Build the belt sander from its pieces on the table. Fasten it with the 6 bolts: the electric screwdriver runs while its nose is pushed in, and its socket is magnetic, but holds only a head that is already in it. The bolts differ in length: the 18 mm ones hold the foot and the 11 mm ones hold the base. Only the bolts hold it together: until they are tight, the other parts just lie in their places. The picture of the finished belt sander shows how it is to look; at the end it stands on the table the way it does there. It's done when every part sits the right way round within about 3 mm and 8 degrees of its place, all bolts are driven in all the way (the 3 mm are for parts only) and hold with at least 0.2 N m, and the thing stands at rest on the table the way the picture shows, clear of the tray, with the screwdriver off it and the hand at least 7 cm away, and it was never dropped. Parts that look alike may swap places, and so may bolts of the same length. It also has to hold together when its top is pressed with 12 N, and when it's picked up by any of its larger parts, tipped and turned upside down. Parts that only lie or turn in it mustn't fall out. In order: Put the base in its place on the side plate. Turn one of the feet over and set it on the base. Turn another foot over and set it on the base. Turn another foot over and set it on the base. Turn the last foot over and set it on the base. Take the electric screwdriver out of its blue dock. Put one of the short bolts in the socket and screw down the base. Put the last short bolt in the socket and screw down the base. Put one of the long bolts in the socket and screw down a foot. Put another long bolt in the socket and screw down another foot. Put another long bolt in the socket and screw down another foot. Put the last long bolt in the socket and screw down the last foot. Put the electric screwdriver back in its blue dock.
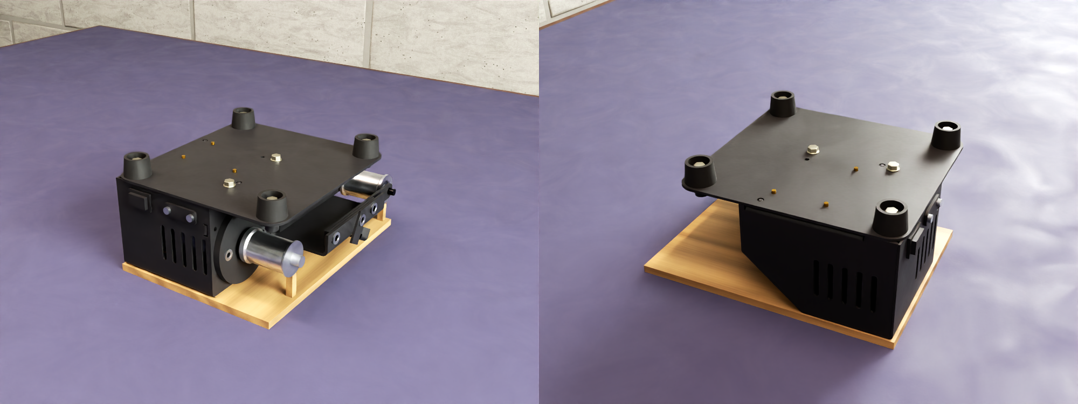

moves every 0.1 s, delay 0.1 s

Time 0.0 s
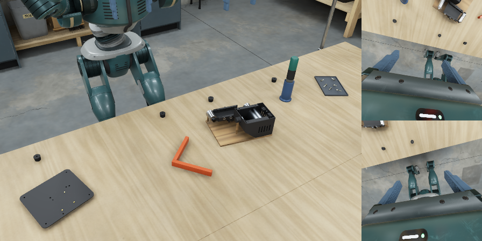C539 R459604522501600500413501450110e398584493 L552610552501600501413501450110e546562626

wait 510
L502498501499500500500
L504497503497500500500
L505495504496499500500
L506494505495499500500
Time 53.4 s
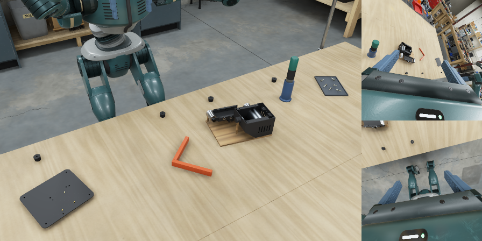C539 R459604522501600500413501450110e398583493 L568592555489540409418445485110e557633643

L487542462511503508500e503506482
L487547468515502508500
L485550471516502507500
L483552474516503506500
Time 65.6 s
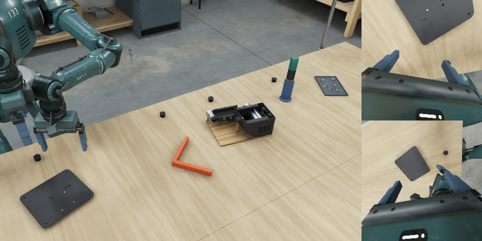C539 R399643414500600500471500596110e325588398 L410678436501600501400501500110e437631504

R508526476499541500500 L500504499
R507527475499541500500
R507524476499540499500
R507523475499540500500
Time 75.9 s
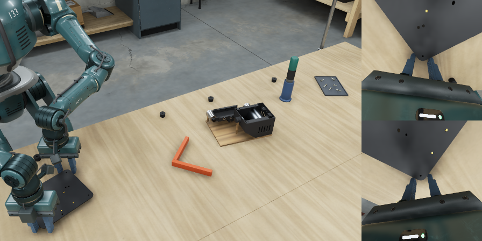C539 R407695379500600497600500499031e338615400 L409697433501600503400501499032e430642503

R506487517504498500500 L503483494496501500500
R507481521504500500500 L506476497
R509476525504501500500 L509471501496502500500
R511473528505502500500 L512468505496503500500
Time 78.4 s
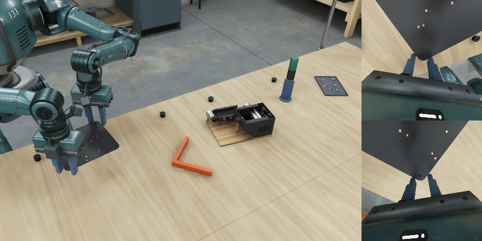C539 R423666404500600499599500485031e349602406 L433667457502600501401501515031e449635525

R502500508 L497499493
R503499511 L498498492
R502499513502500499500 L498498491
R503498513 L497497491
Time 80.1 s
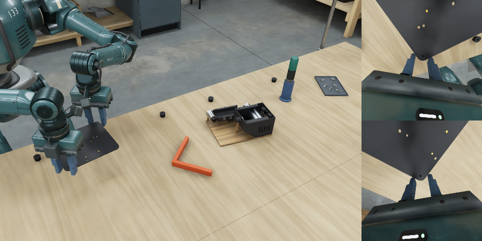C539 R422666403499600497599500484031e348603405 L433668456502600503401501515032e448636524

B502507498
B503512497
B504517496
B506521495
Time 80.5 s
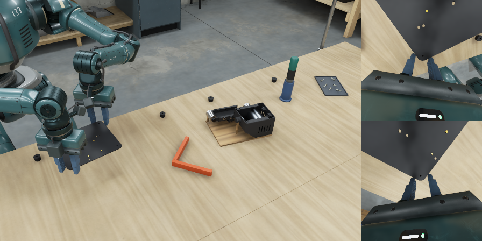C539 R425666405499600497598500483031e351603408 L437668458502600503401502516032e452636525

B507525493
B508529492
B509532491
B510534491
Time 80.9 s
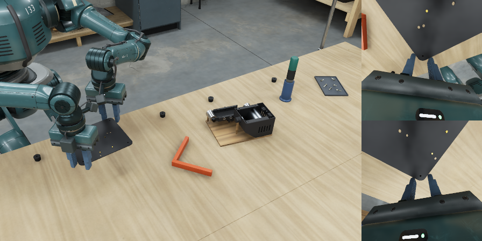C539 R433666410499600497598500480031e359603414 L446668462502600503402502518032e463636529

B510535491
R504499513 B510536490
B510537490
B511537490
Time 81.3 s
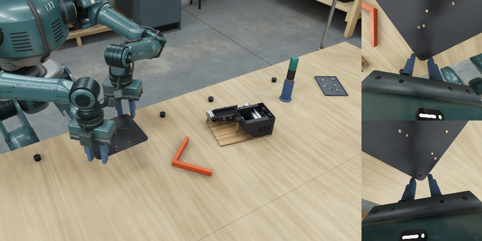C539 R444666416499600497597500478031e370603422 L458668468502600503402502521032e477636534

B510535491
B509533491
B509531492
B508528492
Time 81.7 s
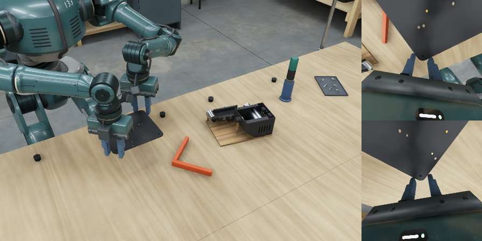C539 R454666421499600497597500475031e380603429 L470668472502600503403502523032e490636538

B507524493
B505520495
B504515496
B503511497
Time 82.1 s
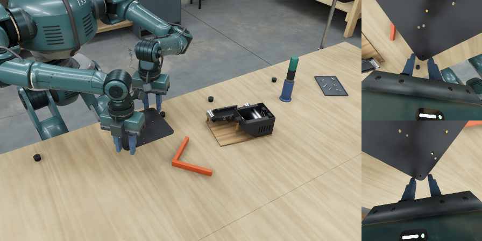C539 R460666424499600497596500473031e387603434 L477668475502600503403501525032e498636541

B502506498
B501503499
B501504499
B501509498
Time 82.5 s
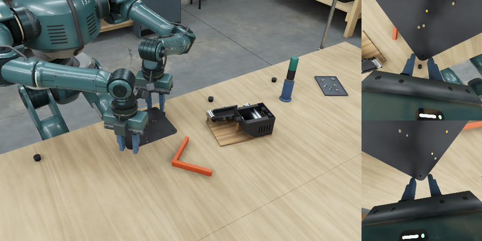C539 R462666424499600497596500473031e388603435 L478668476502600503403502526032e500636541

B502514497
B503519496
B504524494
B505528493
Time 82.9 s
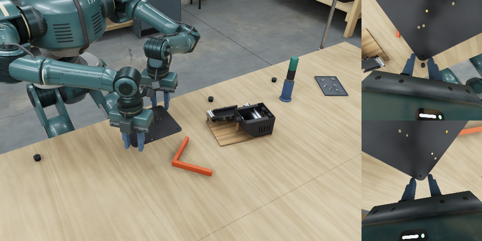C539 R467666428499600497596500472031e393603439 L484668479502600503404502527032e507636544

B505531493
B505533492
B506534491
B506536491
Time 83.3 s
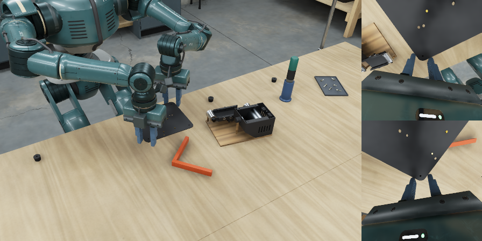C539 R476666433499600497595500469031e403603446 L494668484502600503404502529032e519636548

B506537491
B506537491
B506536492
B506535492
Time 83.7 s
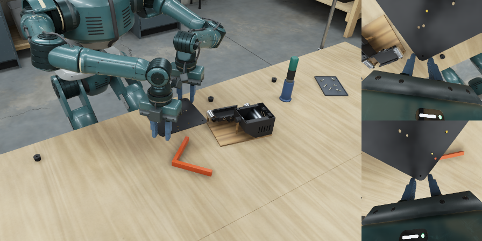C539 R487666440499600497594500467031e414603454 L506668490503600503405502532032e532636554

B506533492
B505530492
B505527493
B504524494
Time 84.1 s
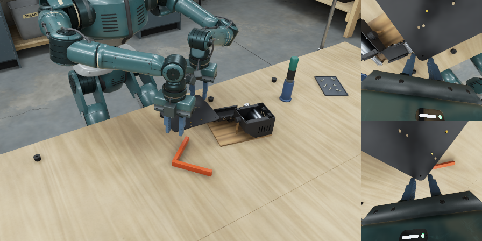C539 R496666444499600497594500465031e423603461 L516668494503600503406501534032e544636557

B503520496
B502515497
B502510498
hold
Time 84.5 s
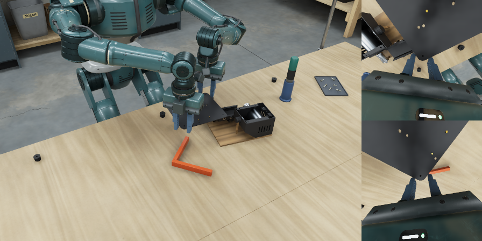C539 R500666447499600497593500464031e428603464 L522668497503600503406501535032e550636559

B500502499
B500505498
B501510497
B501515497
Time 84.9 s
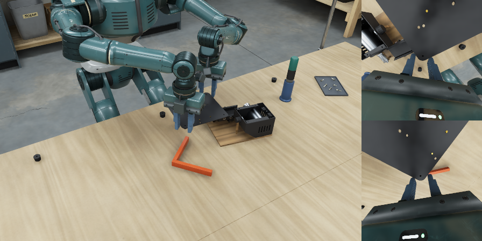C539 R501666448499600497593500463031e429603466 L523668497503600503406502535032e552636560

B501520496
B501524494
B502527493
B502530493
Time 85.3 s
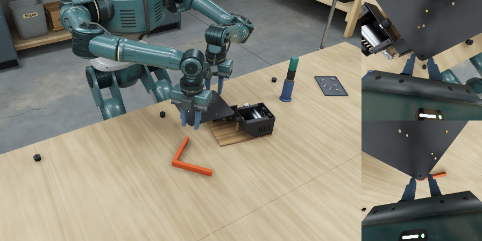C539 R508666452499600497592500462031e436603471 L530668501503600503407502537032e560636563

B502533492
B502535492
B502536491
B502537491
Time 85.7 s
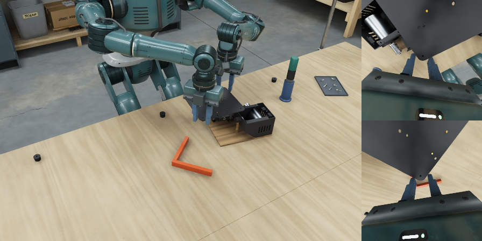C539 R517666459499600497591500459031e446603479 L541668507503600502408502539032e572636568

B502537491
B502537491
B502535492
B502533492
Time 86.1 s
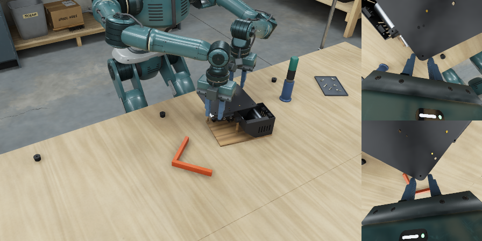C539 R528666465499600498590500457031e457603488 L553668513503600502409501542032e585636573

B502530493
B502527493
B501524494
B501520495
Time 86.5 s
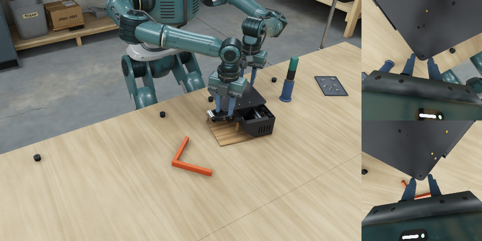C539 R535666470499600498589500455031e465603494 L561668517503600502410501543032e595636577

B501516496
B501511497
B500506499
hold
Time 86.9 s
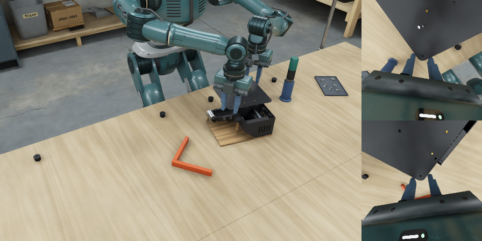C539 R539666472499600498589500454031e469603496 L565668519503600502410501544032e600636578

hold
hold
hold
hold
hold
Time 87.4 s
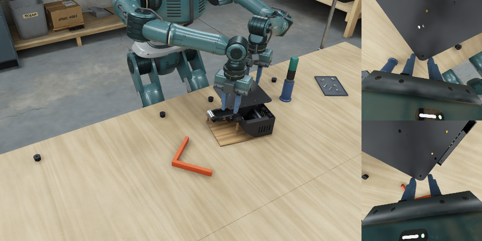C539 R539666472499600498589500454031e469603496 L565668519503600502410501544032e600636579

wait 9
R509498509 L495496490
R510497506 L497496486496501502500
R512498502 L499497482
R513501499 L499500480
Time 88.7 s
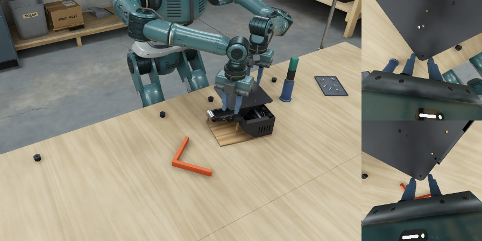C539 R540665469499600497589500454032e471604497 L566668516503600502411501545032e599635577

R513505498503499498500 L500503478497501502500
R512509499503500498500 L500506479
R511512502 L498509483
R511513506 L496510487
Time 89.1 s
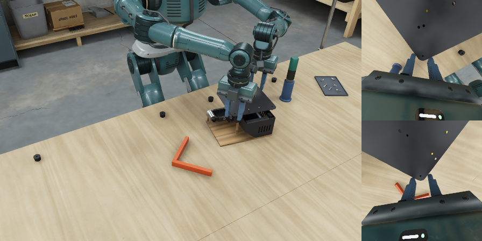C539 R541669464498600498588500453032e475607498 L568671511502600503411501545032e597635575

R510510510 L495508490496501501500
R509506512 L494504491
hold
R509501513
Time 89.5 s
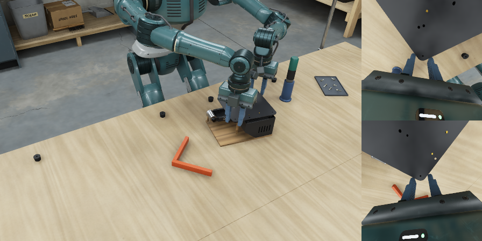C539 R542672463498600497588500453032e476608498 L569675510503600503411501546032e596636575

R509500513 L493497492
hold
Re502505501 Le494508498
hold
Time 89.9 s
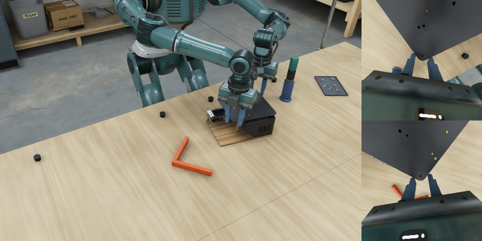C539 R542672463498600497588500453032e476609498 L569675510503600503411501546032e596638575

hold
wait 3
R509500513 L493497493
R508503514504498498500 L492500494496500502500
R507506515 L491503495e501499501
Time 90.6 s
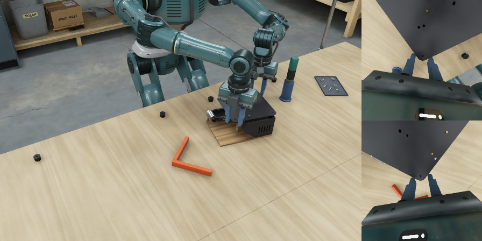C539 R542672463498600497588500453032e476610498 L569675510503600503411501546032e595639575

R508506515504497498500 L492504495497500502500
R509505514 L493502494e501496500
R509503513504498498500 L493500493
L493497493496500502500
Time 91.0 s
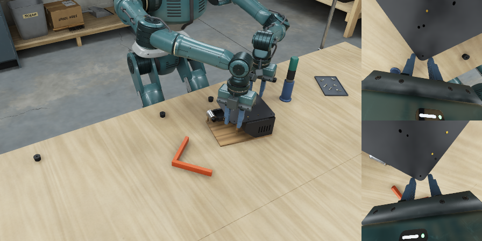C539 R541675464498600497589500454032e475611498 L568678511503600503411501545032e596638576

hold
L493497493
hold
hold
R509499513
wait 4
R509501513 L493498493496500501500
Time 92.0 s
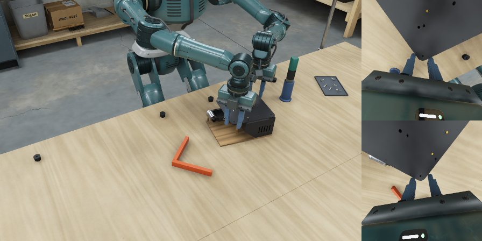C539 R541675464498600498589500454032e476611498 L568678511502600503411501545032e596638576

R509502513 L493499493
R509503513 L493500493
R509502513
hold
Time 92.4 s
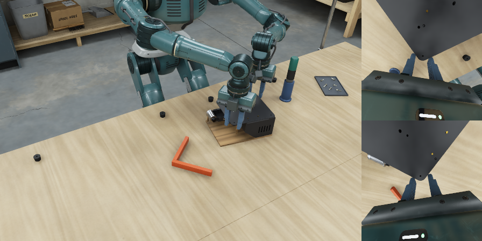C539 R542676464498600497589500454032e476611498 L568679511503600503410501544032e596638576

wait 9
R509501513504499497505 L494498493497501501514
R508501512 L494498494
R507501510504498498507 L496498496497501502504
R505500506 L499499501
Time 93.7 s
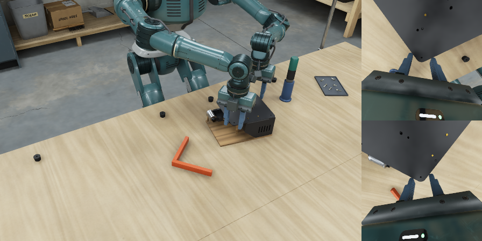C539 R542676465500600499589500455040e476612498 L568678510503600501410502544043e596638576

R503500503502500499505 L500499503
R502500502 L499499503499500501505e505498503
R500500499501500499505 L500499504499500500511
R500500497 L502500504
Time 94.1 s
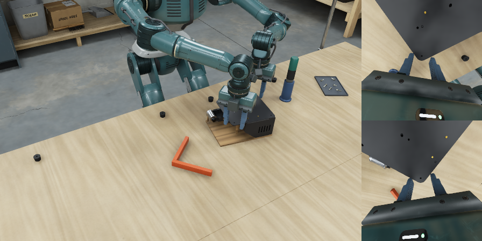C539 R543677465500600501590500456050e476612498 L568678511502600500411502545050e598638578

R499500496 L502500504
hold
hold
hold
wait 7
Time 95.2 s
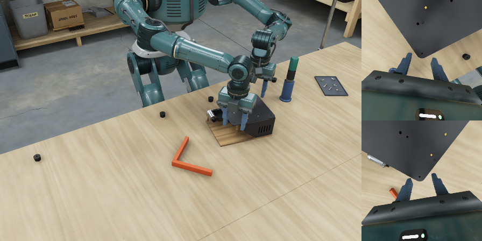C539 R542677464501600501590500456050e476612498 L568678512502600499411502545050e599638578

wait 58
R500499500 L500499500
R499496499 L500497500
R498492499 L501493501e504492500
R497489499 L501489503500502500500
R492485498500498500500 L504487505500506500500e509485503
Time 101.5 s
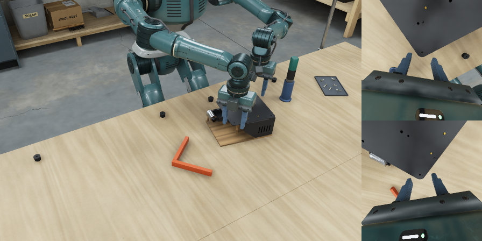C539 R542674464501600501590500456050e475611498 L568675513502600499411502546050e600636579

R485481496500497500500 L506488507501512500500
R475479495500496500500 L509490510500519500500
R468480496500494500500 L512493514500526500500
R461479496500493500500 L515495516500532500500
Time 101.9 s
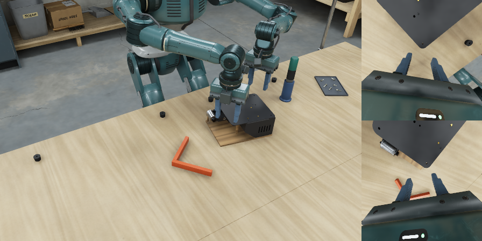C539 R532665462501600500592499462050e464606495 L572671517502600499427502568050e605631582

R457480496500492500500 L517498517501536500500
R452481494501491500500 L518500519501539500500
R450482494501491501500 L518501520501540500500e516493523
R450484494500491501500 L518501521500540500500
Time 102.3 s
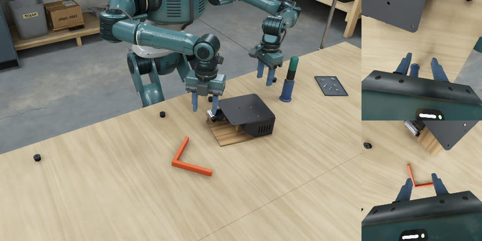C539 R512657460501600501596499474050e444602493 L580671525501600499475501597050e611629591

R451487494500491500500 L518499520500539500500
R451491494500491500500 L518500520500540500500
R451495494500491501500 L519500519500540500500
R451498494501491501500 L519501520501540500500
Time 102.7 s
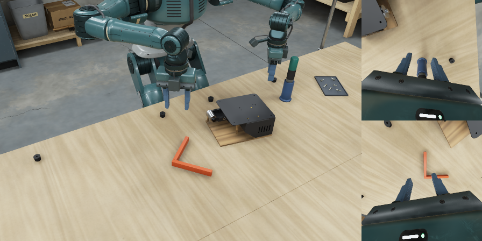C539 R490652458501600500599499487050e425601496 L589670533501600498534501594050e617627602

R450500494501491500500 L518500520501539500500
R450501494500492500500e464501514 L517500519500539500500
R450500494500492500500 L518500518500538500500
R449499493500491500500 L516501517500533500500
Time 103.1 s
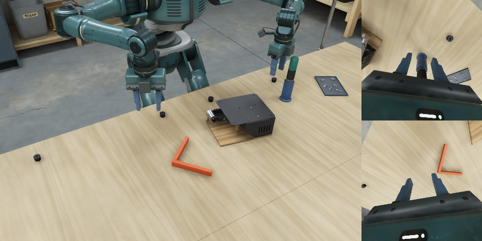C539 R469652455501600501600499500050e410602503 L596670541500600499580501560050e620625612

R448500493500491501500 L512501514500526500500
R448500493500491501500 L508500509500519500500
R448500494500491500500 L506500506500513500500
R449501494500492500500
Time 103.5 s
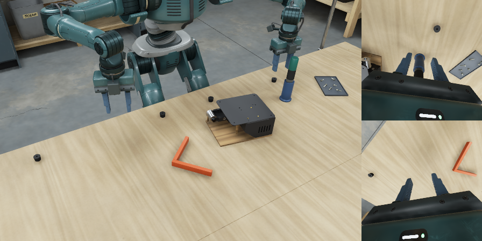C539 R446652452501600501599499514050e398605511 L601671546499600499594501533050e621624618

R450502494500492501494 L501500500500502500500
R451505493500491501500
R452509493500491500500
R455515494500491500500
